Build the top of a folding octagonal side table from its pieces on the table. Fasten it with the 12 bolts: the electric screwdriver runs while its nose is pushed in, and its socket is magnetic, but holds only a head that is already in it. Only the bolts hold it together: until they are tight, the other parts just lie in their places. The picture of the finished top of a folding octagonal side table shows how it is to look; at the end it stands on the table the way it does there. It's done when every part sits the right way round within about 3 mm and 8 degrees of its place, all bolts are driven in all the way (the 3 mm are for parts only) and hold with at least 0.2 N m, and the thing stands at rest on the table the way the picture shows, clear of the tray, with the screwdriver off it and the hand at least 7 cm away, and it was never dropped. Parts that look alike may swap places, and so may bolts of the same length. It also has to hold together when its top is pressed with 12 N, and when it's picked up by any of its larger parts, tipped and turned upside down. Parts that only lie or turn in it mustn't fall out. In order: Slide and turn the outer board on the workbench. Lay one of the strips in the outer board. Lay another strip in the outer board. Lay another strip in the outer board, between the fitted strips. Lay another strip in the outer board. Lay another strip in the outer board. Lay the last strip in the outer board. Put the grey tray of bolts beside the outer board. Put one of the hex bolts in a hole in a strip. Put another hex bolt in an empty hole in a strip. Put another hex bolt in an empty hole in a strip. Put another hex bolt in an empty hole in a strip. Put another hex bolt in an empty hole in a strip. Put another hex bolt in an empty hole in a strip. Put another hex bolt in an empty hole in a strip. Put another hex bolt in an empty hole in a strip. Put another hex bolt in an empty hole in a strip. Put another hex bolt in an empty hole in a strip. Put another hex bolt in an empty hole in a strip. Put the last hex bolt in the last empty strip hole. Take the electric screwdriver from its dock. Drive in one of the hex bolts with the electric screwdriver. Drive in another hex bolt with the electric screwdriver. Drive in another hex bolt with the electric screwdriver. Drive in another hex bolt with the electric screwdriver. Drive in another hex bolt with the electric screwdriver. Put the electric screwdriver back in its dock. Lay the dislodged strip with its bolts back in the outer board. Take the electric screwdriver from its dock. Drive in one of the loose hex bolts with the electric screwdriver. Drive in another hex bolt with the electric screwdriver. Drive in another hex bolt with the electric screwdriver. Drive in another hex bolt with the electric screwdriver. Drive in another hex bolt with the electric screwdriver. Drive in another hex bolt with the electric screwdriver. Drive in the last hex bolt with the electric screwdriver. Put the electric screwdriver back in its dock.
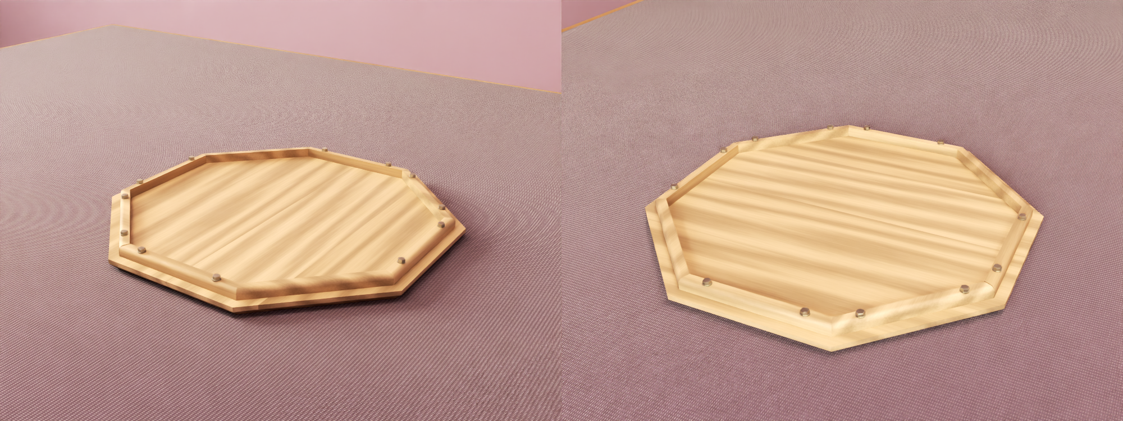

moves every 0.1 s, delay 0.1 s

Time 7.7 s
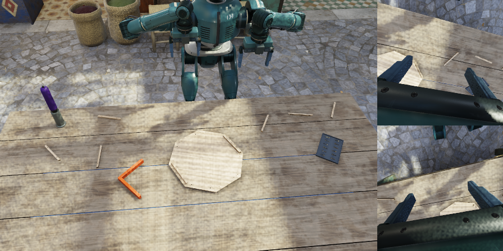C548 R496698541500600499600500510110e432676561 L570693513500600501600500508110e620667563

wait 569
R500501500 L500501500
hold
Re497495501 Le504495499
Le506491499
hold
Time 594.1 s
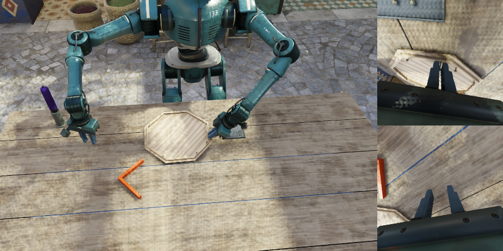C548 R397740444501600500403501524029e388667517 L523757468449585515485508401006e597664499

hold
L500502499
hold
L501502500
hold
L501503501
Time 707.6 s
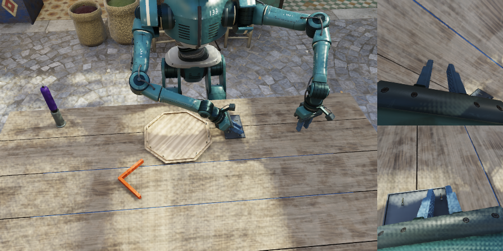C548 R562755475577564500513485402024e448700492 L625740465499600499409499458030e634655533

R499509500
R499511500
R499511500
R499510500
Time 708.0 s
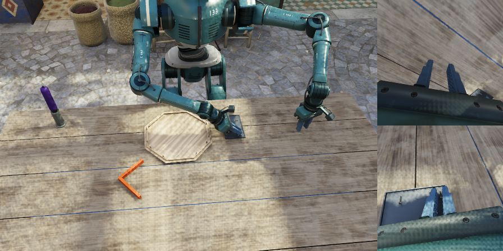C548 R562759475577564500513485402011e449702493 L625740465499600499409499458030e634655533

R499508500
R500504500
hold
hold
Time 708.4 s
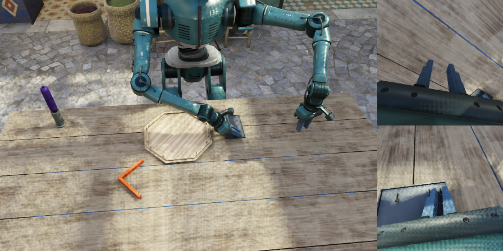C548 R562761475577564500513485402011e449703494 L624740465499600499409499458030e634655533

R500500500500500500489
hold
hold
hold
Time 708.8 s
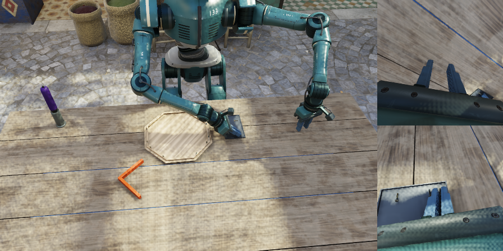C548 R562761475577564500513485402006e449703494 L625740465499600499409499458030e634655533

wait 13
R500498500
R500493500
R495487502501500503500
R485483505503501507500
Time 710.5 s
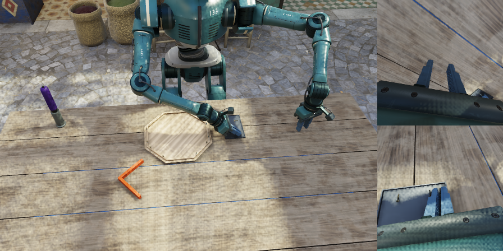C548 R560758475575566501513486402006e448701493 L625740465499600499409499458030e634655533

R470485509506503513500e481474487
R457490513509505519500
R448494516510506523500
R445496518510506525500
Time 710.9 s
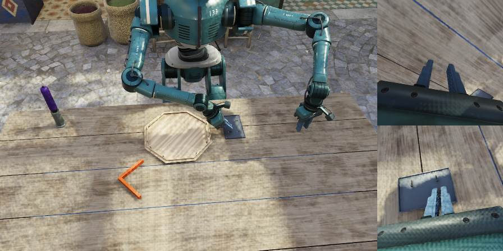C548 R545754480559581504508499400006e439690489 L624740465499600499409499458030e634655533

R444498519510506525500
R444499518509507526500
R444500518508508526500
R445499518507508526500
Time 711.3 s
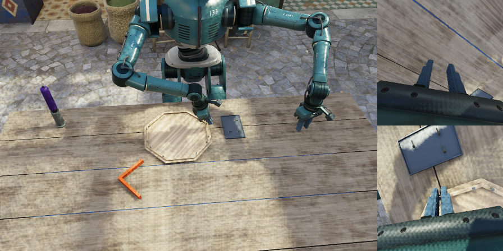C548 R519754488523597511493513401006e433682487 L625740465499600499409499458030e634655533

R445499518506508526500e495481497
R443496516505508527500
R443495516504508527500
R443495517503508527500
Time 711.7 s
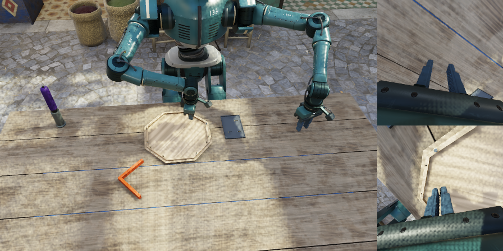C548 R495752494488598516476513404006e430674486 L625740465499600499409499458030e634655533

R444494518502508527500
R445493517501508527500
R451496515500507524500
R459502513500506520500
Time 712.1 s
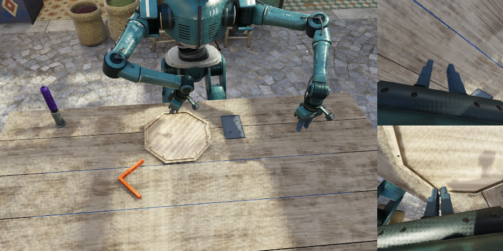C548 R474751501457589519463502407006e428671486 L625740465499600499409499458030e634655533

R472509509501504514500
R486515505
R496515502
R500510501
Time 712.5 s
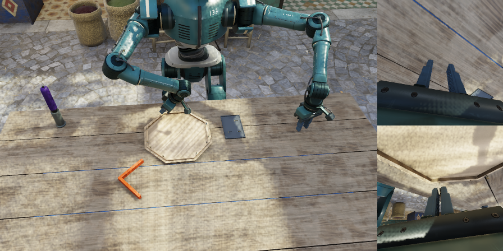C548 R468755503450584521460499408006e428674487 L625740465499600499409499458030e634655533

R500505500
R500502500
hold
hold
hold
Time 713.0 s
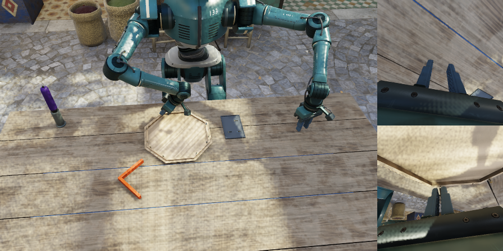C548 R468757503450584521461500408006e428675487 L625740465499600499409499458030e634655533

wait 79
R500501499
R500502499
R500502499e503498498
R500502499
R500501499
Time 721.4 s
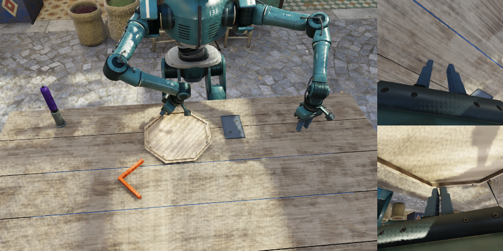C548 R468758502450584521461499408006e429675486 L624740465499600499409499458030e634656533

R499501500
R499502501
hold
hold
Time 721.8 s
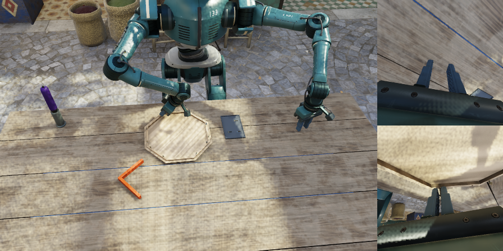C548 R468758502450584521461500408006e428675487 L624740465499600499409499458030e634656533

R500500499
hold
R501500500
hold
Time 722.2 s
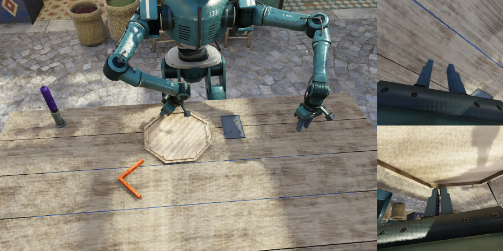C548 R468758502450584521461500408006e429675487 L625740465499600499409499458030e634656533

R500500501
hold
R499501500
hold
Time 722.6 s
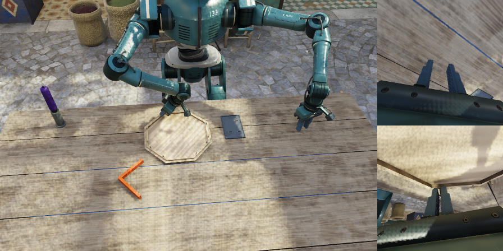C548 R468758502450584521461500408006e429675487 L625740465499600499409499458030e634656533

hold
R500501500
hold
R500502500
hold
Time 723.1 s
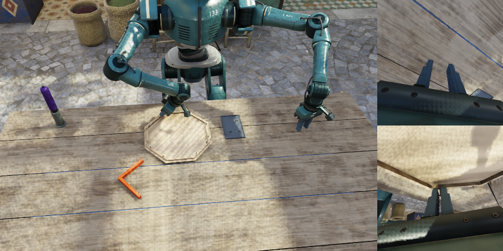C548 R468759502450584521461500408006e429675487 L624740465499600499409499458030e634656533

R500501500
R500501500
R500502500
R500502499
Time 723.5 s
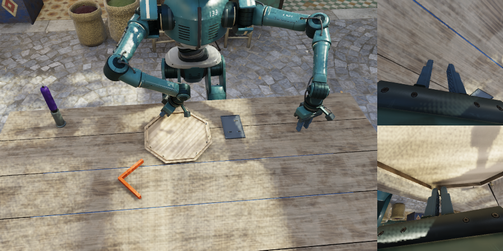C548 R468759502450584521461500408006e429676487 L625740465499600499409499458030e634656533

hold
hold
hold
hold
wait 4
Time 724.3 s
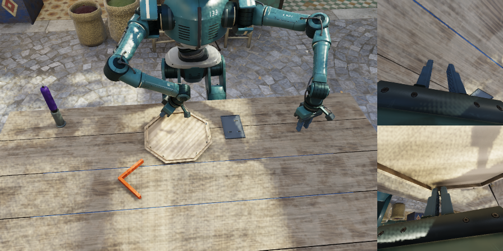C548 R468760502450584521461500408006e429676487 L625740465499600499409499458030e634656533

hold
hold
hold
hold
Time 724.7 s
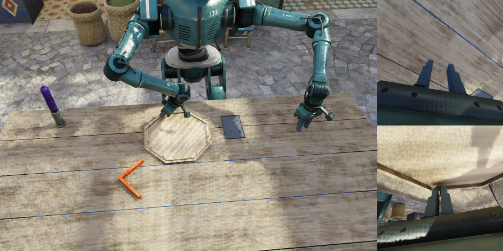C548 R468760502450584521461500408006e429676487 L625740465499600499409499458030e634656533

hold
hold
hold
hold
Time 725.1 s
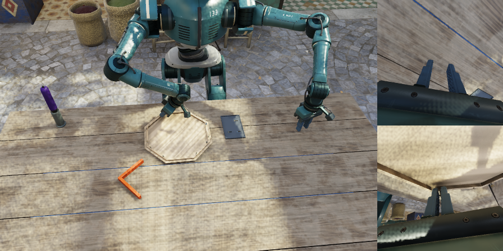C548 R468760502450584521460500408006e429676487 L625740465499600499409499458030e634656533

hold
hold
hold
hold
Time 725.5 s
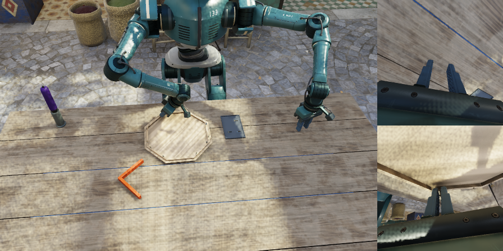C548 R468760502450584521460500408006e429676487 L625740465499600499409499458030e634656533

hold
hold
hold
hold
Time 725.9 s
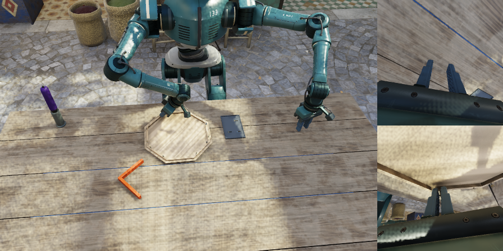C548 R468760502450584521460500408006e429676487 L625740465499600499409499458030e634656533

hold
hold
hold
hold
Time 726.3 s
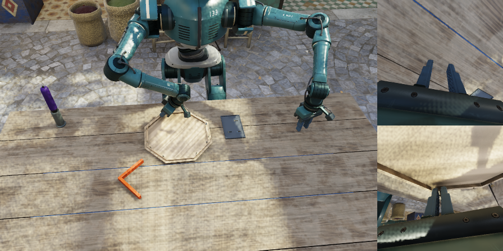C548 R468760502450584521460500408006e429676487 L625740465499600499409499458030e634656533

hold
hold
hold
hold
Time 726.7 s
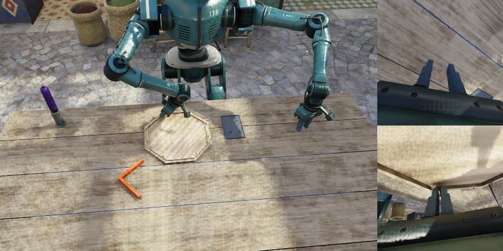C548 R468760502450584521460500408006e429676487 L625740465499600499409499458030e634656533

hold
hold
hold
hold
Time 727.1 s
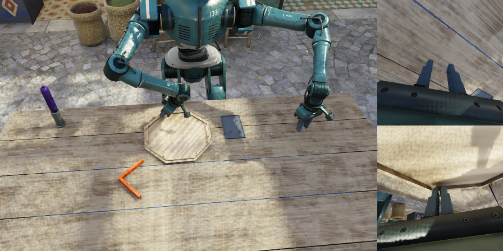C548 R468760502450584521460500408006e429676487 L625740465499600499409499458030e634656533

hold
hold
hold
hold
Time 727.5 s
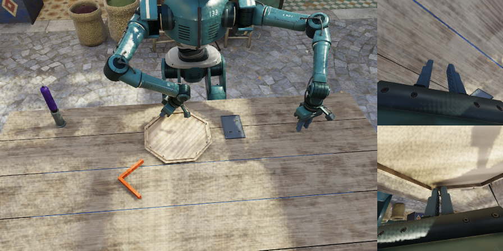C548 R468760502450584521460500408006e429676487 L625740465499600499409499458030e634656533

hold
hold
hold
hold
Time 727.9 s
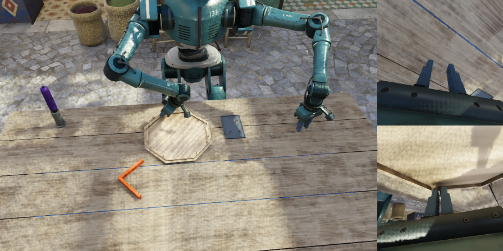C548 R468760502450584521460500408006e429676487 L625740465499600499409499458030e634656533

hold
hold
hold
hold
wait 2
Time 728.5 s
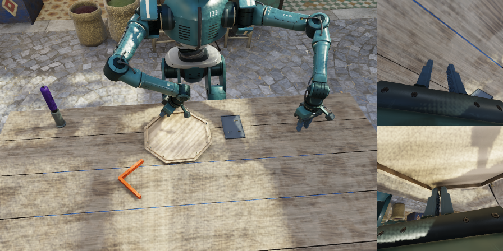C548 R468760502450584521461500408006e429676487 L625740465499600499409499458030e634656533

hold
hold
hold
hold
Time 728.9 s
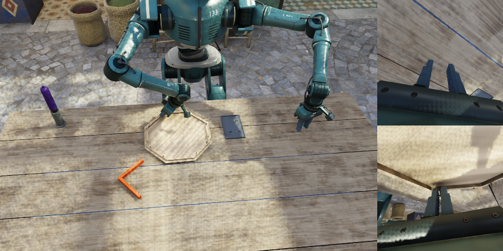C548 R468760502450584521461500408006e429676487 L625740465499600499409499458030e634656533

hold
hold
hold
hold
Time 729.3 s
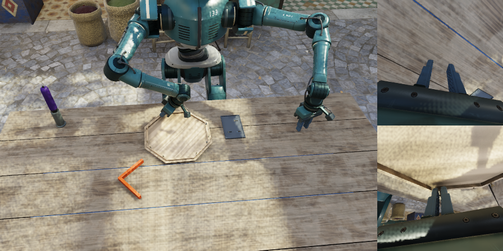C548 R468760502450584521461500408006e429676487 L625740465499600499409499458030e634656533

hold
hold
hold
hold
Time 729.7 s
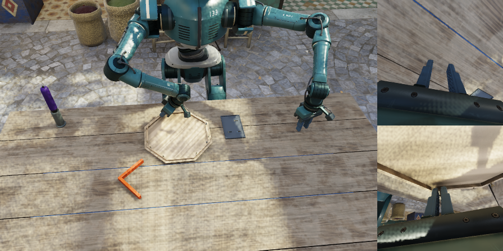C548 R468760502450584521461500408006e429676487 L625740465499600499409499458030e634656533

hold
hold
hold
hold
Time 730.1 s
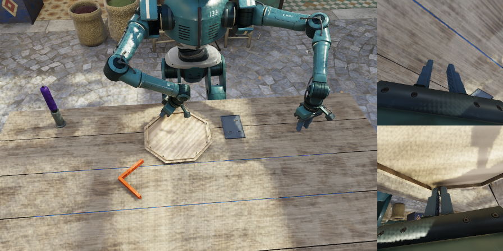C548 R468760502450584521461500408006e429676487 L625740465499600499409499458030e634656533

hold
R500500500499500500515
R500500500499500500507
hold
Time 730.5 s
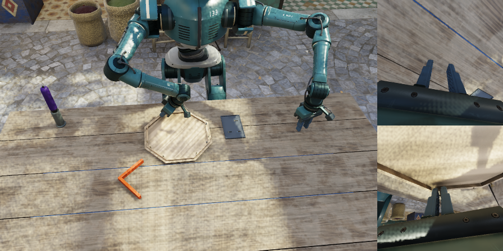C548 R468760502450584520460499408013e429676487 L625740465499600499409499458030e634656533

hold
hold
R501497500
R502493500
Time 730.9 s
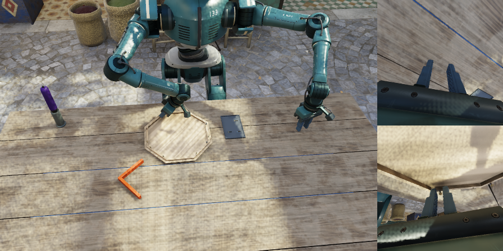C548 R468759502450584520460499408013e429676487 L625740465499600499409499458030e634656533

R506486499501499498500
R512480499501499495500
R526483498501497489500
R542492497502495481511
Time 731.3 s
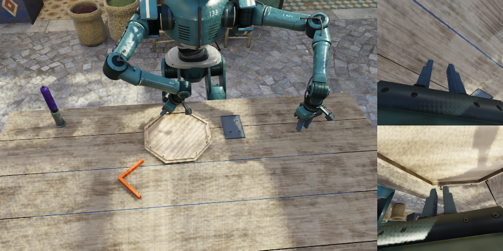C548 R471753502454587520462501408013e428672486 L624740465499600499409499458030e634656533

R553499497503493476500
R557501497503493474500
R558501497502493473500
R558501497500493472500
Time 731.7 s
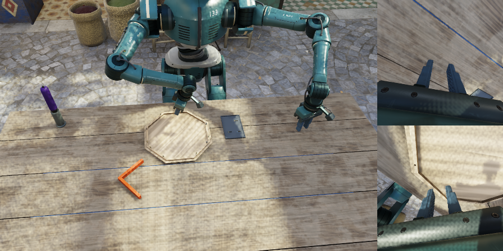C548 R497752501488597521476518405024e430676486 L625740465499600499409499458030e634656533

R557501497499493472500e504512502
R557500498498493472500
R557499498496493472500
R556499497495493473500
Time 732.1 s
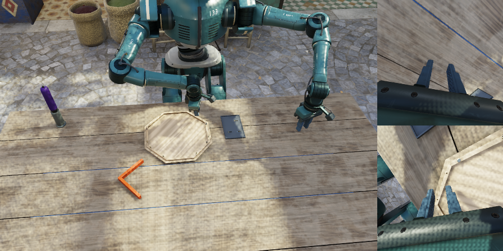C548 R518752500520596519492521403024e433682487 L625740465499600499409499458030e634655533

R556498496494493473500
R558497496493494473500
R557497497493495473500
R554497498492495473500
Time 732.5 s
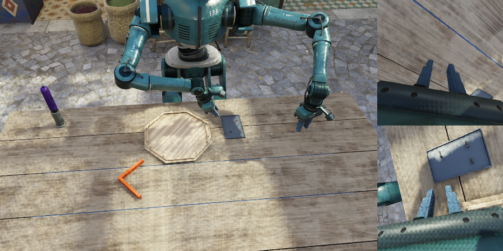C548 R542750498553584515508513401024e438691489 L624740465500600499409499458030e634655533

R546502498492496477500e515522508
R535509497494497483500
R521514498497498489500
R508516500
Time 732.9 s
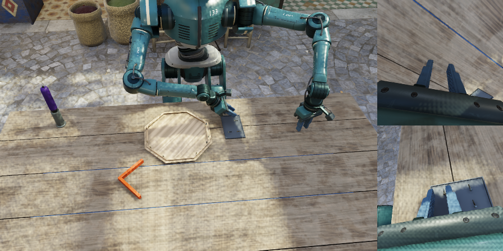C548 R559751497574566512516500401024e444699492 L625740465499600499409499458030e634655533

R501513500
R501508500
R501504500
hold
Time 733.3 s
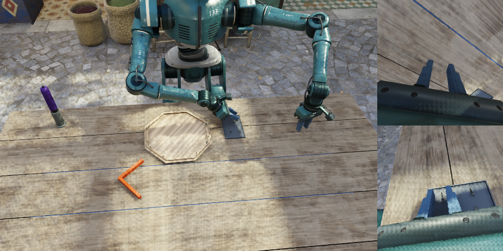C548 R560756497576564512516500401024e445701493 L625740465499600499409499458030e634655533

hold
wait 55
R500502500500500500487
R499506500
R499510500
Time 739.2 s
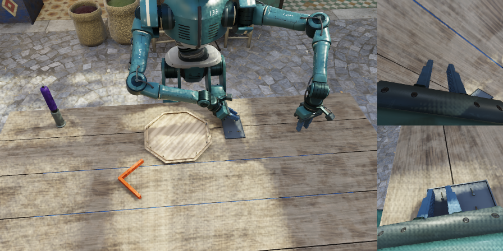C548 R560757497576564512516499401011e445702493 L625740465499600499409499458030e634655533

R499511500
R499510500
R499508500
R500506500
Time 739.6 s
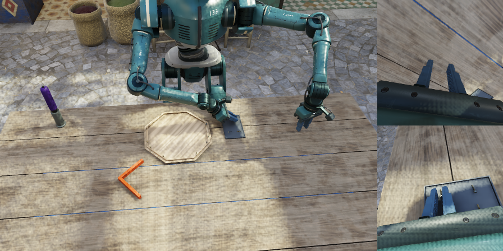C548 R560761498575564512516500401011e445703494 L625740465499600499409499458030e634655533

hold
hold
R500500500499500500489
hold
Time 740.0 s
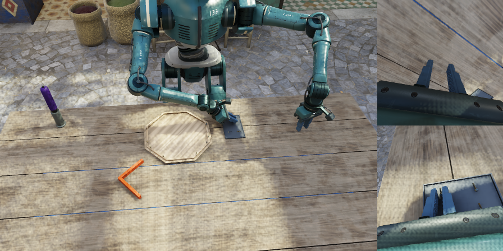C548 R560762498576564512516499401010e445704495 L625740465499600499409499458030e634655533

hold
hold
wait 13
R500499500
R500495500
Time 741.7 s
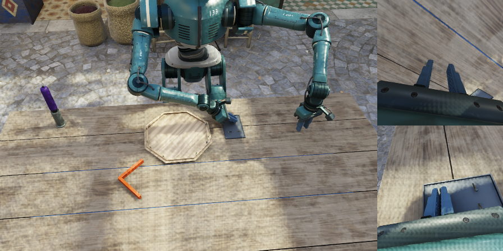C548 R560761498575565512516499401006e445704495 L625740465499600499409499458030e634655533

R498490500499500502500
R493484500496499507500
R487482500492497514500
R479486499487496521500
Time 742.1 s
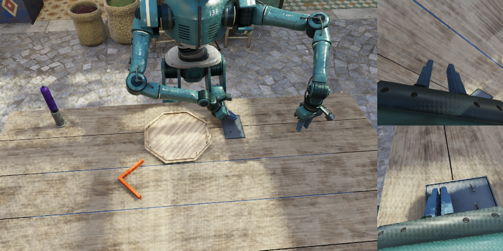C548 R556755497566575507519493402006e445699492 L624740465499600499409499458030e634655533

R473492499484495526500e515466482
R469496498483494530500
R468497498484493532500
R467497499486492532500
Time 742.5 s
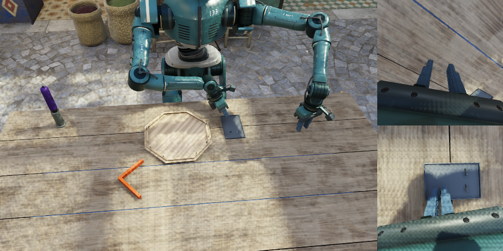C548 R545754497535594493531482407006e453685485 L625740465499600499409499458030e634655533

R466497499487492533500
R465495500489492534500
R465494500490492534500
R466493500492492534500
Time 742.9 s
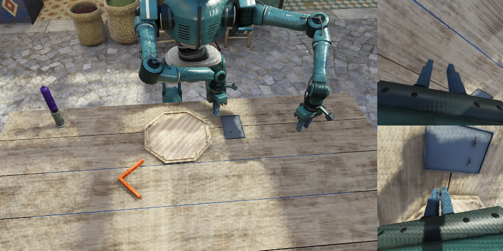C548 R529752496486596476551487415006e467675484 L625740465500600499409499458030e634655533

R469495500494492532500
R475501500495494526500
R482508500497496519500
R490512501498498510500
